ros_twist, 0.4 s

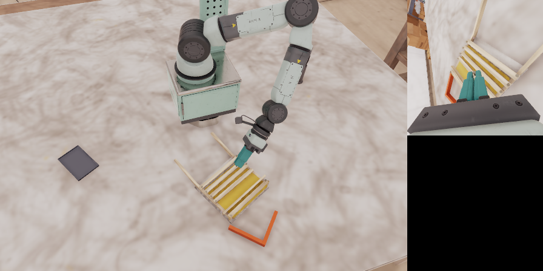R 367 24 96, 32 -64 -70, -82 18 -54, 6. Camera 901 -280 1010, -59 19 -78, 30 95 0

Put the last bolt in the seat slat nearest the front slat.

twist: {linear: {x: -0.009, y: 0.076, z: -0.008}, angular: {x: -0.37, y: 0.40, z: 0.46}}
gripper: {position: 0.005}
